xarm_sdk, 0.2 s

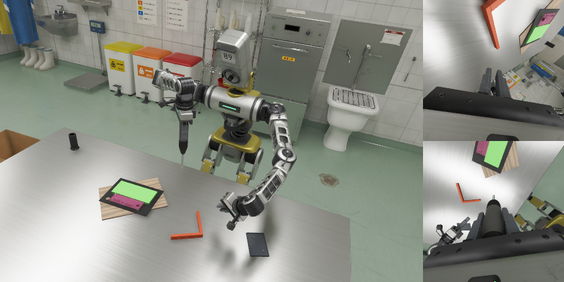R 480 -44 367, 0 0 -100, -72 -69 0, 38. L 533 185 117, -30 -68 -67, 5 -71 70, 11. Base. Camera 1355 479 986, -77 -35 -53, -46 89 9
right.set_servo_cartesian([480.5, -44.5, 366.5, -180.0, 0.0, -46.3])
right.set_gripper_position(291)
left.set_servo_cartesian([533.0, 184.9, 116.5, 133.7, 14.4, -10.7])
left.set_gripper_position(84)
base.move(0.0, 0.0, 0.0)

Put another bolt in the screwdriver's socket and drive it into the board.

right.set_servo_cartesian([480.1, -44.4, 368.1, -179.9, 0.0, -46.3])
right.set_gripper_position(214)
left.set_servo_cartesian([537.5, 217.2, 107.8, 148.7, 25.0, 11.0])
left.set_gripper_position(107)
base.move(0.0, 0.1, 0.0)
